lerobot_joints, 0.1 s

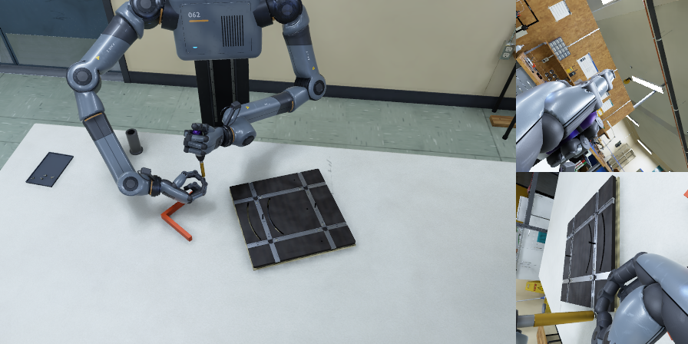R joints 47 52 -90 71 -4 57 169, 489 -64 91, -58 81 6, 65 51 -57, 0, tips 17 40 107, 24 50 109, 6 44 68, -13 42 60. L joints 11 23 -50 112 37 11 73, 480 -119 276, -5 -96 26, -97 -1 -22, 0, tips 69 -94 79, 25 -47 84, 6 -35 72, -13 -37 72. Torso joints 657. Base. Camera 1411 43 1087, -69 5 -73, 7 100 0
{"right_j1.pos": 47.1, "right_j2.pos": 52.1, "right_j3.pos": -89.8, "right_j4.pos": 71.3, "right_j5.pos": -3.9, "right_j6.pos": 57.1, "right_j7.pos": 168.7, "right_grip.pos": 0, "right_thumb_x.pos": 17.2, "right_thumb_y.pos": 39.5, "right_thumb_z.pos": 107.2, "right_index_x.pos": 24.2, "right_index_y.pos": 50.2, "right_index_z.pos": 109.2, "right_middle_x.pos": 5.6, "right_middle_y.pos": 44.1, "right_middle_z.pos": 67.6, "right_ring_x.pos": -13.4, "right_ring_y.pos": 41.5, "right_ring_z.pos": 60.5, "left_j1.pos": 10.6, "left_j2.pos": 22.9, "left_j3.pos": -49.9, "left_j4.pos": 111.7, "left_j5.pos": 37.4, "left_j6.pos": 11.2, "left_j7.pos": 73.5, "left_grip.pos": 0, "left_thumb_x.pos": 69.4, "left_thumb_y.pos": -93.9, "left_thumb_z.pos": 79.0, "left_index_x.pos": 24.6, "left_index_y.pos": -46.7, "left_index_z.pos": 83.9, "left_middle_x.pos": 5.6, "left_middle_y.pos": -35.1, "left_middle_z.pos": 71.8, "left_ring_x.pos": -12.7, "left_ring_y.pos": -36.7, "left_ring_z.pos": 71.5, "t1.pos": 657.2, "forward.pos": 0.0, "left.pos": 0.0, "turn_left.pos": 0.0}

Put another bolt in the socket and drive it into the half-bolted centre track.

{"right_j1.pos": 47.1, "right_j2.pos": 52.2, "right_j3.pos": -89.8, "right_j4.pos": 71.5, "right_j5.pos": -3.9, "right_j6.pos": 57.0, "right_j7.pos": 168.8, "right_grip.pos": 0, "right_thumb_x.pos": 18.2, "right_thumb_y.pos": 42.4, "right_thumb_z.pos": 105.7, "right_index_x.pos": 24.3, "right_index_y.pos": 47.3, "right_index_z.pos": 106.5, "right_middle_x.pos": 5.6, "right_middle_y.pos": 44.1, "right_middle_z.pos": 67.6, "right_ring_x.pos": -13.2, "right_ring_y.pos": 41.6, "right_ring_z.pos": 60.4, "left_j1.pos": 10.7, "left_j2.pos": 22.7, "left_j3.pos": -49.9, "left_j4.pos": 111.7, "left_j5.pos": 37.4, "left_j6.pos": 11.1, "left_j7.pos": 73.4, "left_grip.pos": 0, "left_thumb_x.pos": 67.2, "left_thumb_y.pos": -95.3, "left_thumb_z.pos": 79.3, "left_index_x.pos": 24.6, "left_index_y.pos": -46.1, "left_index_z.pos": 81.8, "left_middle_x.pos": 5.6, "left_middle_y.pos": -36.7, "left_middle_z.pos": 67.9, "left_ring_x.pos": -12.7, "left_ring_y.pos": -37.5, "left_ring_z.pos": 68.4, "t1.pos": 657.2, "forward.pos": 0.0, "left.pos": -0.1, "turn_left.pos": 0.0}
